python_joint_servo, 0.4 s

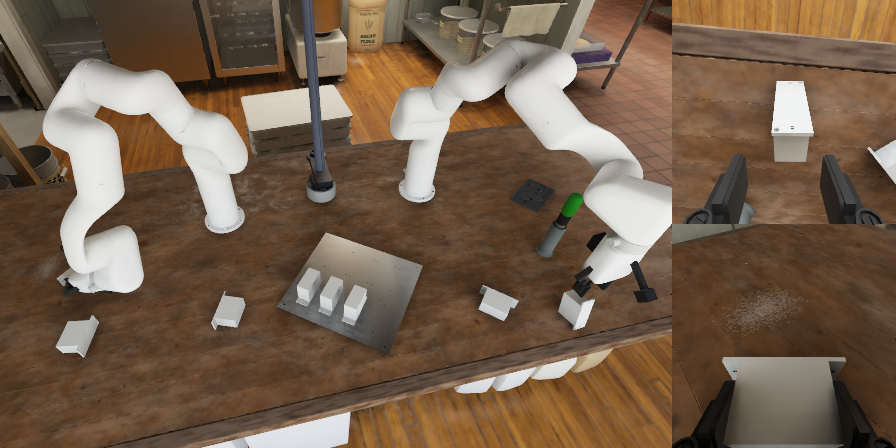R joints -32 24 -10 140 -81 59 161, 218 -711 788, -56 -69 -47, -78 63 0, 66. L joints 8 33 -34 95 21 58 -29, 610 538 890, 0 1 -100, 8 -100 -1, 55. Camera 989 -172 1624, -68 16 -71, 22 98 0
right.servo_j([-0.553, 0.426, -0.167, 2.435, -1.422, 1.032, 2.808])
right.gripper.move(0.066)
left.servo_j([0.132, 0.567, -0.601, 1.663, 0.359, 1.018, -0.503])
left.gripper.move(0.055)

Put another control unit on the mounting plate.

right.servo_j([-0.552, 0.411, -0.168, 2.441, -1.418, 1.035, 2.798])
right.gripper.move(0.056)
